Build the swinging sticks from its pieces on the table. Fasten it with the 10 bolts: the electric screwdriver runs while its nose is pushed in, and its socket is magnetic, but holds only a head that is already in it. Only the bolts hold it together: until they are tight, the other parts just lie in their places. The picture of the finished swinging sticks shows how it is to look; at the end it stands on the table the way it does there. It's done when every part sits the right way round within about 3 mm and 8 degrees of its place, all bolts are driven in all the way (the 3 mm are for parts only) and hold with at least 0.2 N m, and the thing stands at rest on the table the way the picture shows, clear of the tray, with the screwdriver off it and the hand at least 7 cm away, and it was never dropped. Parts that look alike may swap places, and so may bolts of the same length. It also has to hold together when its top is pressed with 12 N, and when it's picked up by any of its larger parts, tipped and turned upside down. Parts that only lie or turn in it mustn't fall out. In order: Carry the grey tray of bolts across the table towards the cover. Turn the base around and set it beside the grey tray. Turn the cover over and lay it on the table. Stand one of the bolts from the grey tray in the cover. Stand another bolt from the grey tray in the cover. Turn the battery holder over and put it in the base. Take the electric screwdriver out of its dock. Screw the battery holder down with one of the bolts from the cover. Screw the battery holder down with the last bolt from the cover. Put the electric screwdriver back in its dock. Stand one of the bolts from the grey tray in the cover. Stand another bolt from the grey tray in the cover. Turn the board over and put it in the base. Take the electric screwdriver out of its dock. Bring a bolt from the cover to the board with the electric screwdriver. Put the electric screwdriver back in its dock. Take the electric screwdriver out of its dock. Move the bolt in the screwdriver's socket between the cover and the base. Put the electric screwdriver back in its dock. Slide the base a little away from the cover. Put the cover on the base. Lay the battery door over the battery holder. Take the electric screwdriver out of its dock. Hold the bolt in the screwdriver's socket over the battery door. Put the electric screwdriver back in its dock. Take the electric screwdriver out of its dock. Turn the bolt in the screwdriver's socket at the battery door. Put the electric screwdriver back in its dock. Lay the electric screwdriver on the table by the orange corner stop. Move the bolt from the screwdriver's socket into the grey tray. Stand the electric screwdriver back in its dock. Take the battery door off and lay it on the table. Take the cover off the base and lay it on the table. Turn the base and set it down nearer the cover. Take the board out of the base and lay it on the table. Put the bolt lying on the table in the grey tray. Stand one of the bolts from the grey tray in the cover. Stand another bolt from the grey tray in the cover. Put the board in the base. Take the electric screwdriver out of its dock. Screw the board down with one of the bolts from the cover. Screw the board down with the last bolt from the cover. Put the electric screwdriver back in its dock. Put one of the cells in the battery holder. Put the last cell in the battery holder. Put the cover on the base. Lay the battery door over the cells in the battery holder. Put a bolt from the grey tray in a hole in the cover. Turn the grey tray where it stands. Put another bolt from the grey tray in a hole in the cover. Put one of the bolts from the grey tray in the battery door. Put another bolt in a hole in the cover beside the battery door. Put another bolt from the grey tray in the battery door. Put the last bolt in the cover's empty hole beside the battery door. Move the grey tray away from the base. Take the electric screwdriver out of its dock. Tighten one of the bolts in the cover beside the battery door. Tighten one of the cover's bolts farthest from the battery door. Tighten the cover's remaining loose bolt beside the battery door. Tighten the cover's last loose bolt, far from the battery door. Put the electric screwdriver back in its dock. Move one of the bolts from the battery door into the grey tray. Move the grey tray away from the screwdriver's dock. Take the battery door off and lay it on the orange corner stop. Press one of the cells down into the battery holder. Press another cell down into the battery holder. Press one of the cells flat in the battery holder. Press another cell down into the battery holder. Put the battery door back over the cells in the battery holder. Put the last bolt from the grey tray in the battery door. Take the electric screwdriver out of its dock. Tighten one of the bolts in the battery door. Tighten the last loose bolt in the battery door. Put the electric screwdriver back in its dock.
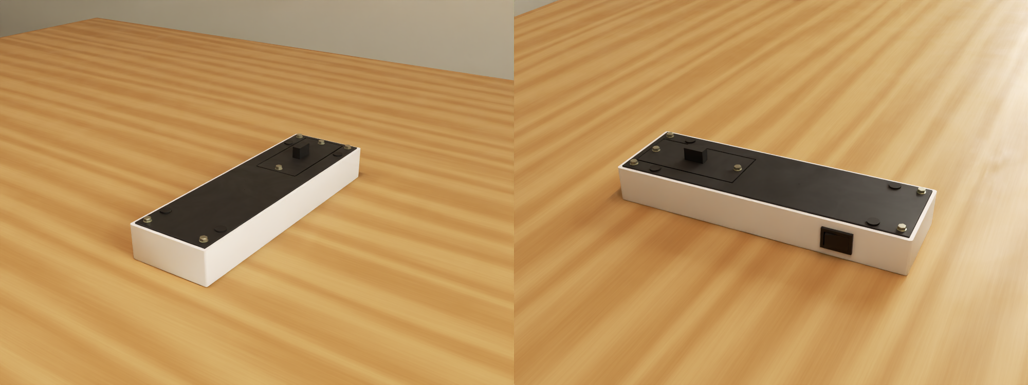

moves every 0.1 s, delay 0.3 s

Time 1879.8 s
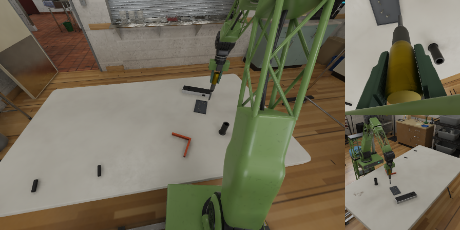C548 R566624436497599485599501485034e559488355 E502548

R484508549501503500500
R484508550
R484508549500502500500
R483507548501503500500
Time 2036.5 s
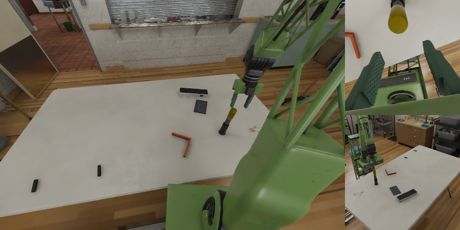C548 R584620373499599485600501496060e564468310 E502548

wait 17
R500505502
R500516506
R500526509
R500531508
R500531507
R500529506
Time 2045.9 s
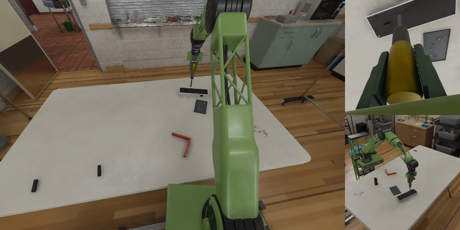C548 R539635489497599485599500483034e544522393 E502548

hold
hold
hold
hold
hold
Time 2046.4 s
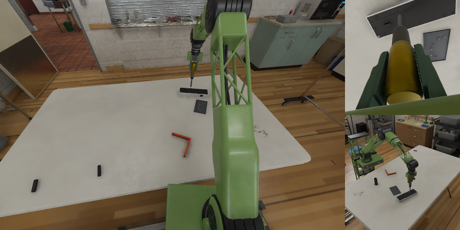C548 R539635489497599485599500483034e544522393 E502548

hold
hold
hold
hold
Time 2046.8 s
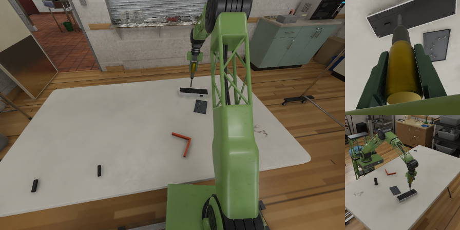C548 R539635489497599485599500483034e544522393 E502548

hold
hold
hold
hold
hold
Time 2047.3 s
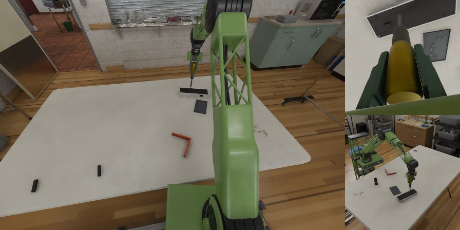C548 R539635489497599485599500483034e544522393 E502548

hold
hold
hold
hold
hold
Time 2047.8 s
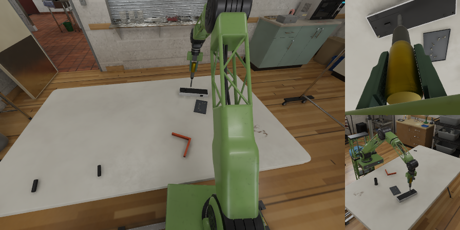C548 R539635489497599485599500483034e544522393 E502548

hold
hold
hold
hold
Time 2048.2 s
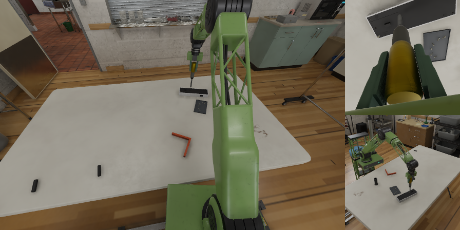C548 R539635489497599485599500483034e544522393 E502548

hold
hold
hold
hold
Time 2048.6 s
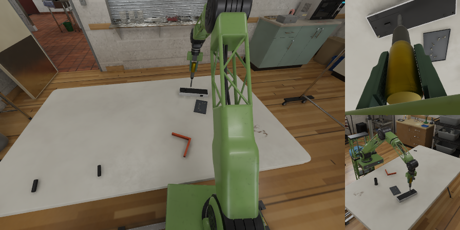C548 R539635489497599485599500483034e544522393 E502548

hold
hold
hold
hold
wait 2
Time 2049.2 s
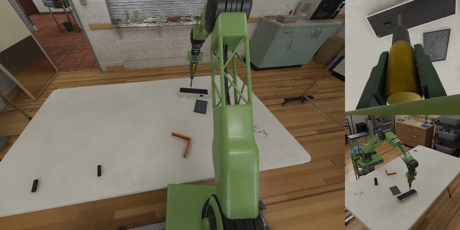C548 R539635489497599485599500483034e544522393 E502548

hold
hold
hold
hold
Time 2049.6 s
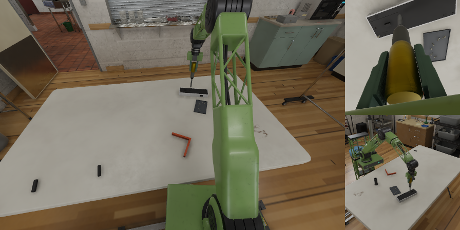C548 R539635489497599485599500483034e544522393 E502548

hold
hold
hold
hold
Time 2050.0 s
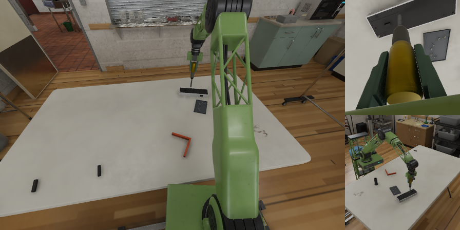C548 R539635489497599485599500483034e544522393 E502548

hold
hold
hold
hold
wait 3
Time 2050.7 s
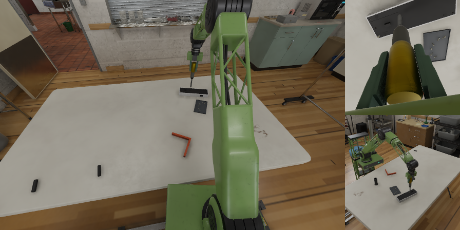C548 R539635489497599485599500483034e544522393 E502548

hold
hold
hold
hold
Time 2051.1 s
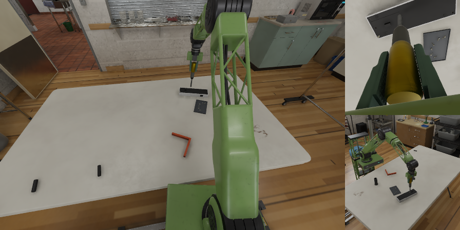C548 R539635489497599485599500483034e544522393 E502548

hold
hold
hold
hold
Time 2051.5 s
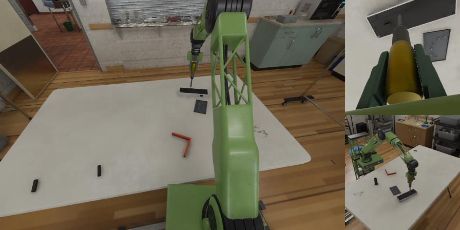C548 R539635489497599485599500483034e544522393 E502548

hold
hold
hold
hold
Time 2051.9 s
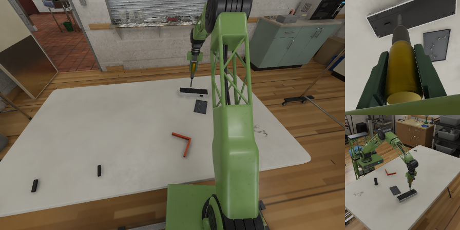C548 R539635489497599485599500483034e544522393 E502548

hold
hold
hold
hold
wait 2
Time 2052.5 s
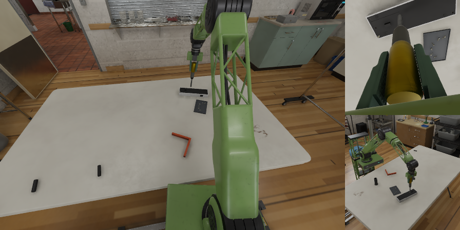C548 R539635489497599485599500483034e544522393 E502548

hold
hold
hold
hold
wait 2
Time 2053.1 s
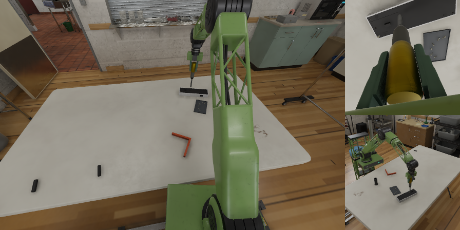C548 R539635489497599485599500483034e544522393 E502548

hold
hold
hold
hold
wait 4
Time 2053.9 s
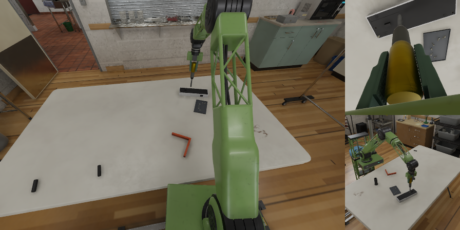C548 R539635489497599485599500483034e544522393 E502548

hold
hold
hold
hold
hold
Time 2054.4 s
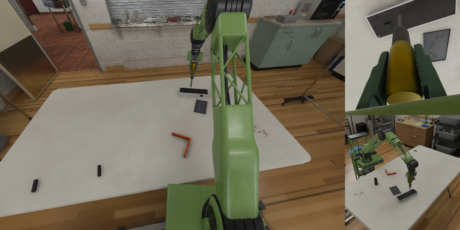C548 R539635489497599485599500483034e544522393 E502548

hold
hold
hold
hold
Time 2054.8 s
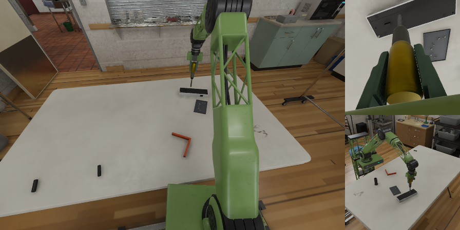C548 R539635489497599485599500483034e544522393 E502548

hold
hold
hold
hold
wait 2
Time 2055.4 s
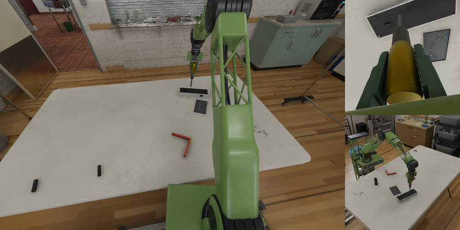C548 R539635489497599485599500483034e544522393 E502548

hold
hold
hold
hold
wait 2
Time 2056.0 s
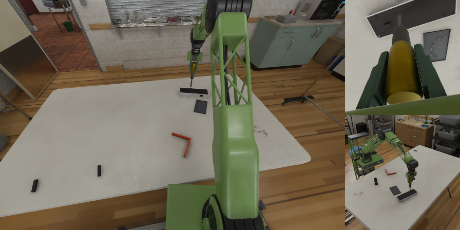C548 R539635489497599485599500483034e544522393 E502548

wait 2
R500499500500499500500
R500499500500494500500
R500499500500487500500
R500499500501480500500
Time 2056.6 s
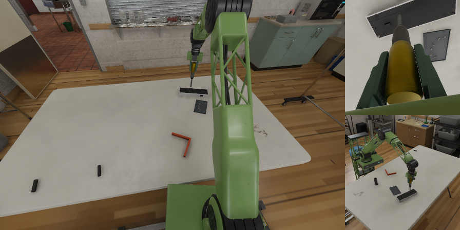C548 R539635489497599485599500483034e544522393 E502548

R501498501501475500500
R501498501501473500500
R501500501500472500500
R501499500500471500500
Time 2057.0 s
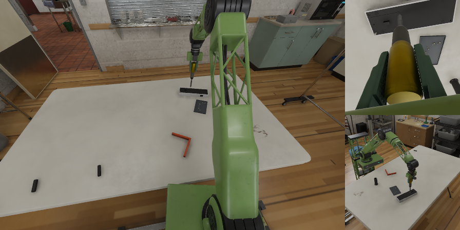C548 R539635489500599486600500503034e544522393 E502548

R501499501500472499500
R502498500499474499500
R501499500499477499500
R501500500499483499500
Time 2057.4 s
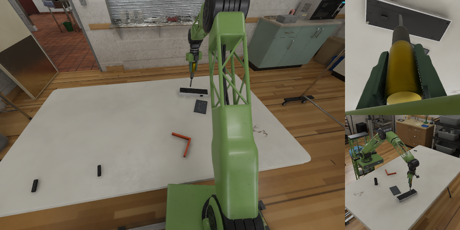C548 R540635489506599488589500545034e542521392 E502548

R500499500499488500500
R500499501499493500500
hold
hold
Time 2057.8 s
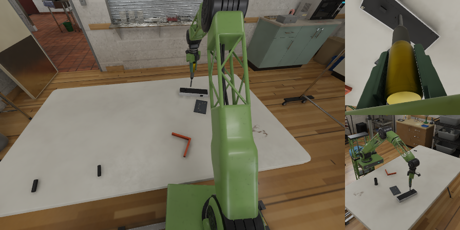C548 R540635489511599490569499572034e541521392 E502548

hold
hold
hold
hold
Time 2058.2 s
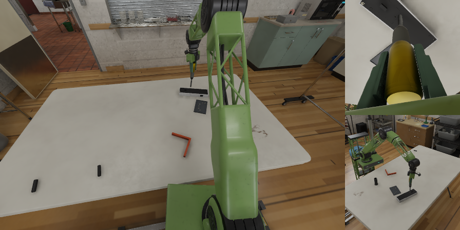C548 R540635489512599490564500577034e540521392 E502548

hold
hold
hold
hold
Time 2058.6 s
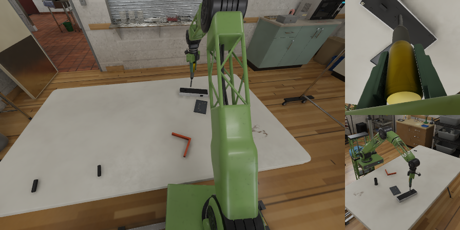C548 R540635489512599490564500577034e540521392 E502548

hold
hold
hold
hold
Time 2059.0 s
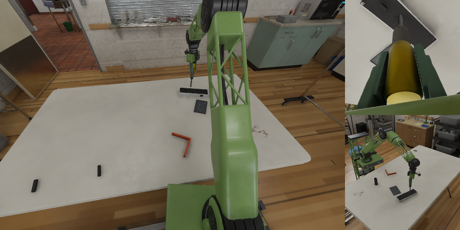C548 R540635489512599490564500577034e540521392 E502548

hold
hold
hold
hold
hold
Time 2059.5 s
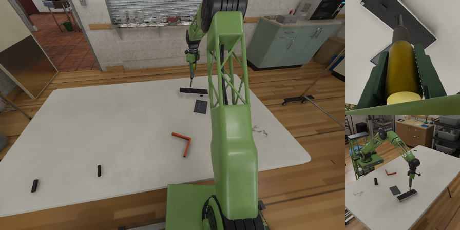C548 R540635489512599490564500577034e540521392 E502548

hold
hold
hold
hold
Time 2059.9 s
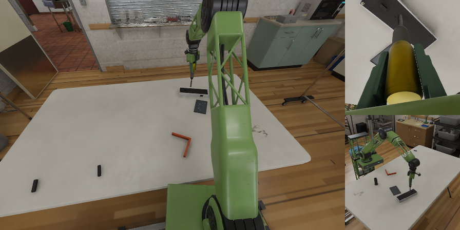C548 R540635489512599490564500577034e540521392 E502548

hold
hold
hold
hold
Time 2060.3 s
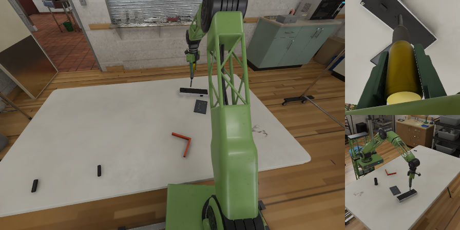C548 R540635489512599490564500577034e540521392 E502548

hold
hold
hold
hold
hold
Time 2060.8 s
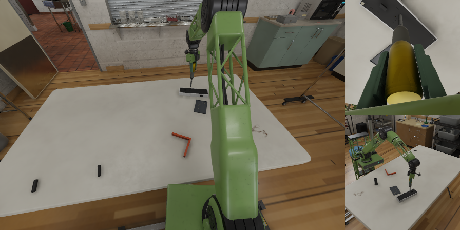C548 R540635489512599490564500577034e540521392 E502548

hold
hold
hold
hold
